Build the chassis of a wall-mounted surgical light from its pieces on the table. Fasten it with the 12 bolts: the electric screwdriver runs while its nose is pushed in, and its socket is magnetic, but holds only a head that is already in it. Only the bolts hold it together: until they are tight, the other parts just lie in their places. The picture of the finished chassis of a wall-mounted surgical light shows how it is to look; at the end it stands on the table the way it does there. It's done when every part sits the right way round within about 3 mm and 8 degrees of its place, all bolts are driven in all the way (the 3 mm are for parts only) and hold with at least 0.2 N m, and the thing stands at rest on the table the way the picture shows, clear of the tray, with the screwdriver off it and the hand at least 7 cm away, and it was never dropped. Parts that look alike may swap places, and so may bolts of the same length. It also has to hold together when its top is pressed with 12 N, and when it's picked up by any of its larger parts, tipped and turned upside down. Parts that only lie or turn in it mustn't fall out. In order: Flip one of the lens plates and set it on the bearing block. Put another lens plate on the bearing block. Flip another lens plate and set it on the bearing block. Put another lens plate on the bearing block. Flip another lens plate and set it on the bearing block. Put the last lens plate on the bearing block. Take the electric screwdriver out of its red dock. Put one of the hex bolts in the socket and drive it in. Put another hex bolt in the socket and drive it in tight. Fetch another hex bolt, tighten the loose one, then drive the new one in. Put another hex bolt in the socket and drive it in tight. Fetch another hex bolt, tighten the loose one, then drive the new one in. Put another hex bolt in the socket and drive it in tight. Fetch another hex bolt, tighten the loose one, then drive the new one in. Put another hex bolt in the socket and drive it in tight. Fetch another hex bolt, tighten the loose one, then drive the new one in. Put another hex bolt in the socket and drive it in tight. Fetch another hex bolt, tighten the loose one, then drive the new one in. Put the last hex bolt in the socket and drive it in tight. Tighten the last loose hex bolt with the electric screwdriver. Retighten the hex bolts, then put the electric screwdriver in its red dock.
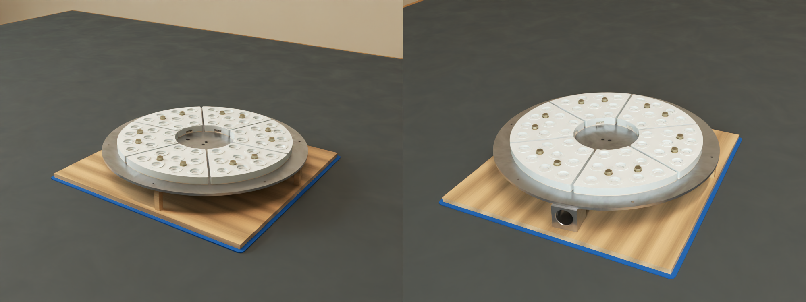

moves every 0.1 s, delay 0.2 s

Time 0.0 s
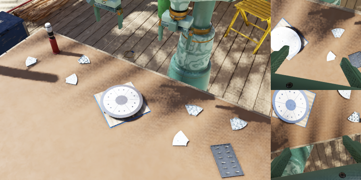C549 R470652483500600500415500552110e507600546 L539652447500600499585499447110e608597466

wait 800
B500499500
B499496500
B498491500
B497485500
B495479500
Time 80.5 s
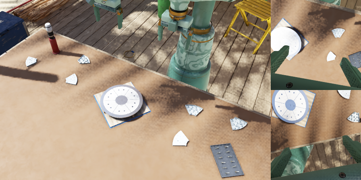C549 R470652484500600500415500552110e507600547 L539652448500600499585500447110e608597467

B494475500
B494471500
B493467500
R500500500 L500500500 B492463500
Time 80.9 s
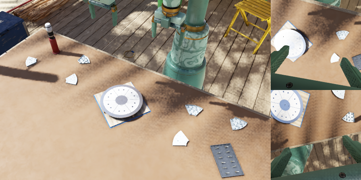C549 R463652491500600500415500552110e501600553 L532652454500600499585499447110e602597472

B491460500
B491458500
B490458500
B490457500
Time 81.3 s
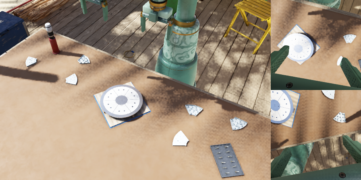C549 R451652502500600500415500552110e490600563 L520652465500600499585500447110e591597483

B491457500
B491459500
B491461500
B492463500
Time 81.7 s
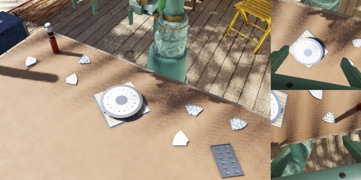C549 R438652514500600500415500552110e476600576 L507652478500600499585499447110e577597496

B493466500
B494470500
B494475500
B495480500
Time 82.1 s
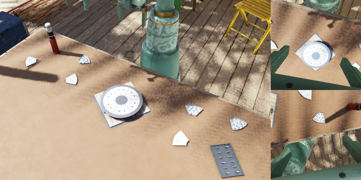C549 R427652525500600500415500552110e465600587 L495652489500600499585499447110e566597507

B497484500
B498490500
B499495500
hold
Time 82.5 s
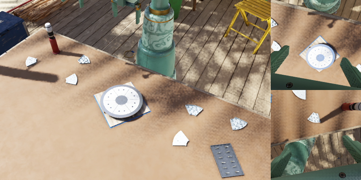C549 R421652531500600500415500552110e458600593 L489652494500600499585499447110e559597513

hold
hold
hold
hold
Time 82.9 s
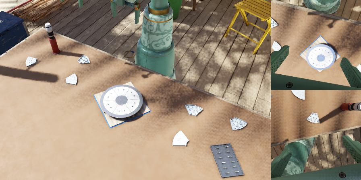C549 R420652531500600500415500552110e457600594 L489652494500600499585499447110e558597514

hold
hold
hold
hold
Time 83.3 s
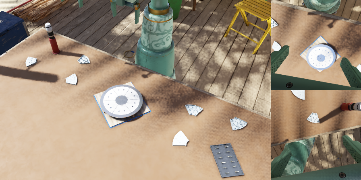C549 R420652531500600500415500552110e457600594 L489652495500600499585499447110e558597514

hold
hold
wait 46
Le503498488
Le507494473
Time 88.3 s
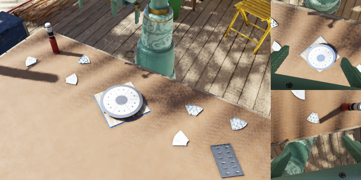C549 R420652531500600500415500552110e457600594 L489652495500600499585499447110e558597514

Le508490463
Le506486461
L500499500e503483462
Le500480463
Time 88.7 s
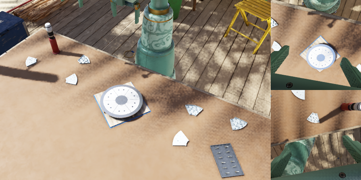C549 R420652531500600500415500552110e457600594 L489652495500600498585499447110e560595505

Le498477465
Le495474467
Le493472470
L501500500e490471472
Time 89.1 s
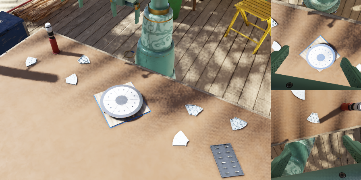C549 R420652531500600500415500552110e457600594 L489652495500600498585499447110e560587490

Le488470475
Le488473481
L500499500
hold
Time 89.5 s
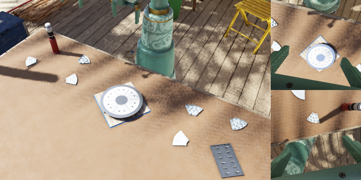C549 R420652531500600500415500552110e457600594 L489652495500600498585499447110e556575478

hold
hold
hold
hold
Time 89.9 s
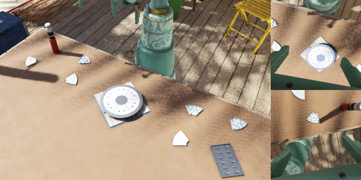C549 R420652531500600500415500552110e457600594 L489652494500600499585499447110e554572476

hold
Re486495508
Re470488515
R500499500e461483517
Re460480514
Re461477511
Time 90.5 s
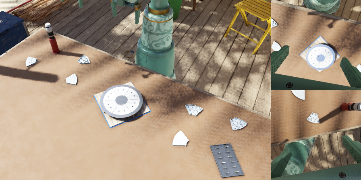C549 R420652531500600500415499552110e451598597 L489652494500600499585499447110e554572476

Re463475507
Re465474504
Re467473501
Re470473498
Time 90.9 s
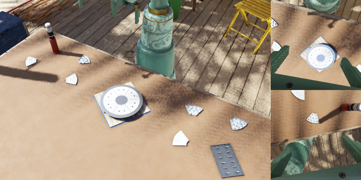C549 R420652531499600500415499552110e436589602 L489652494500600499585499447110e554572476

Re473473496
Re476474494
Re479475493
R500500501
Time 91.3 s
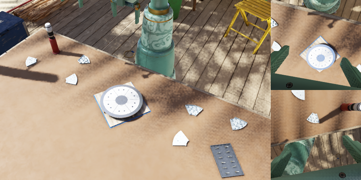C549 R420652531499600500415499552110e423578601 L489652495500600499585499447110e554572476

hold
hold
hold
hold
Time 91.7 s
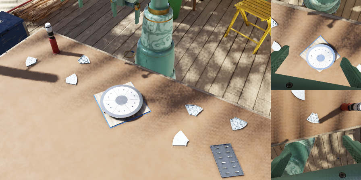C549 R420652531500600500415500552110e418572599 L489652494500600499585499447110e554572476

hold
hold
R501499500
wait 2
R500499500
L500499500
Re495502501 Le500503495
hold
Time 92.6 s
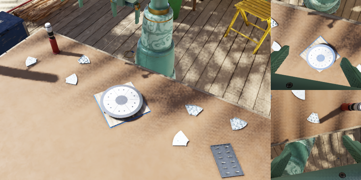C549 R420652531500600500415500552110e418572599 L489652494500600499585499447110e554572476

Re495506502 Le501506494
L500498500
Re496509502 Le501508494
Re495509503 Le501508493
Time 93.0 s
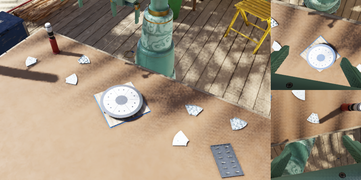C549 R420652531500600500415500552110e416573600 L489652494500600499585499447110e554573474

hold
Re495508502 Le500507493
Re494510502 Le500509492
Re493513502 Le500512491
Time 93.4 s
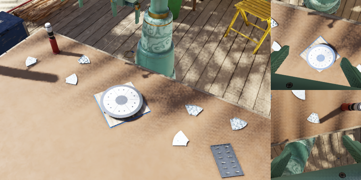C549 R420651531500600500415500552110e415576601 L489651495500600499585499447110e555576472

R500498500e494512502 Le500510492
Re495511502 Le499509493
Re495511501 L500499500e499508493
Re495512501 Le499509493
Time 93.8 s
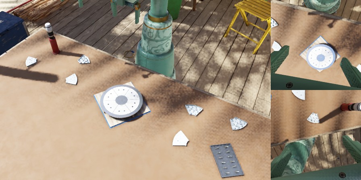C549 R420651531500600500415500552110e412581602 L489652495500600499585499447110e555580469

Re495513501 Le499509493
Re495513501 Le499509493
Re495513500 Le498509493
Re495513500 Le498509493
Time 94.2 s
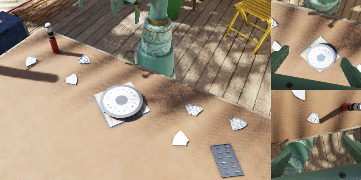C549 R420651531500600500415500552110e410586603 L489652494500600499585499447110e554584466

Re495514500 Le498509493
Re495514500 Le498508493
Re495514499 Le498508494
Re495513499 Le498508494
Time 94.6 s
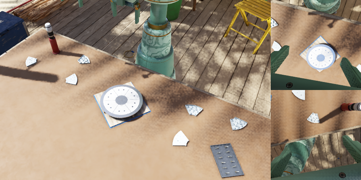C549 R420651531500600500415500552110e408591603 L489652494500600499585499447110e554588463

Re495513499 Le498507494
Re495513498 Le497506494
Re495514498 Le497507495
Re496513498
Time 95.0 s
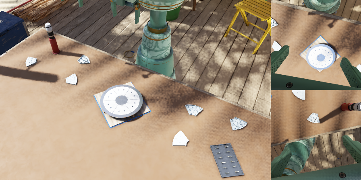C549 R420651531500600500415500552110e406597603 L489652494500600499585499447110e553591461

Re496512498
Re496512498
Re497512498
Re497511498
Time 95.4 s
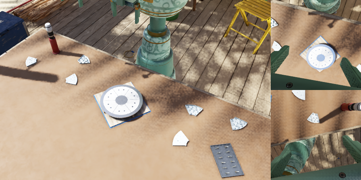C549 R420651531500600500415500552110e405602602 L489652494500600499585499447110e552593459

hold
Re497509498
Re497510497
R501502500 L501502501
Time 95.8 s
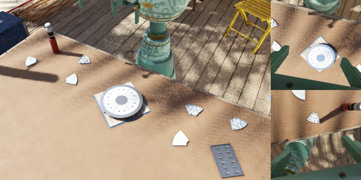C549 R420651531500600500415500552110e403606602 L489651494500600499585499447110e552595458

Re498508498
R500500500
Re498508498
hold
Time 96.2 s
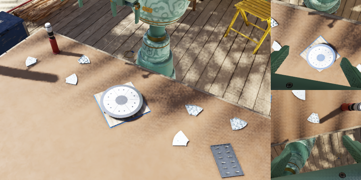C549 R420652531500600500415500552110e403609601 L489652494500600499585499447110e551597457

hold
hold
R501501501e499504499
hold
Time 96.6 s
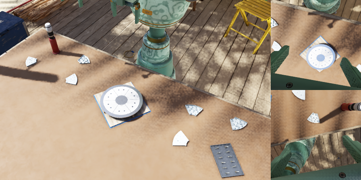C549 R420651531500600500415500552110e402611600 L489652494500600499585499447110e551597456

hold
hold
hold
hold
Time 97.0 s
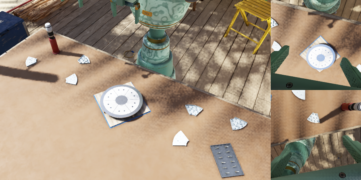C549 R420652531500600500415500552110e402612600 L489652494500600499585499447110e551598456

hold
hold
hold
hold
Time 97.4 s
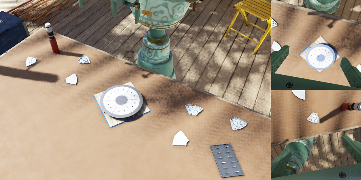C549 R420652531500600500415500552110e402612600 L489652494500600499585499447110e551598456

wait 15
R500500500 L501501500
R500504499500502500500 L504503497500499500500
R499510497500504500500 L508507493500498500500
R497521494500507500500 L515514485500495500500
R495530491500509500500 L521521478500493500500
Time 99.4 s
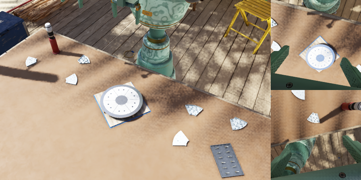C549 R420653531500600500416500554110e402613600 L490653494500600499585499448110e551598456

R494540488500512500500 L527528473500491500500
R493546486500515500500 L530532469500490500500e539525492
R493549486499516501500 L531533468500489500500
R493549486499516501500 L531533468500489500500
